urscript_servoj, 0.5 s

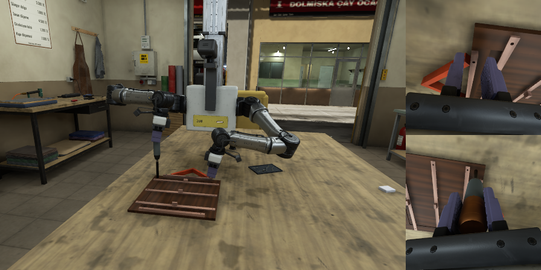R joints 103 40 -95 109 93 -99 -41, 499 -190 960, 7 -19 -98, -94 -33 0, 30. L joints 66 29 -73 108 75 -91 -19, 473 61 805, -1 -18 -98, 100 -5 0, 27. Torso joints 198. Base. Camera 1449 161 1235, -96 -14 -25, -15 99 2
servoj([1.8008, 0.6927, -1.6575, 1.9011, 1.6188, -1.7223, -0.7155]) # right
rq_move(174) # right
servoj([1.1494, 0.5129, -1.2701, 1.8795, 1.3078, -1.5865, -0.3375]) # left
rq_move(182) # left
set_torso([0.198])
set_base([0.000, 0.000, 0.0000])

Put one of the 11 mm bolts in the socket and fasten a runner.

rq_move(255) # right
servoj([1.2113, 0.3932, -1.3383, 1.8079, 1.2689, -1.7263, -0.1952]) # left
rq_move(174) # left
